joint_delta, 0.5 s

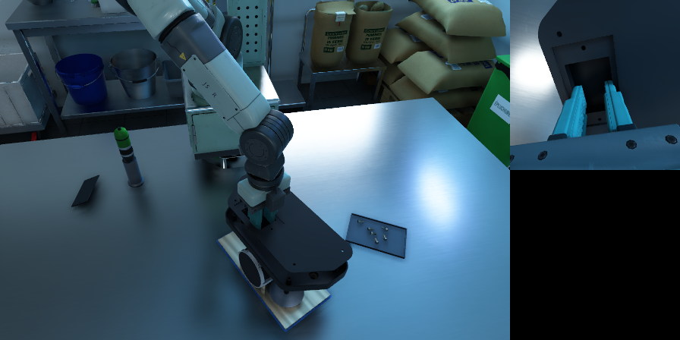R joints 34 49 51 114 -55 46 26, 438 4 929, -1 0 -100, -42 91 0, 26. Camera 883 -114 1517, -70 16 -69, 20 98 2

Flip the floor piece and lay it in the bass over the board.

R499509487497492492503514
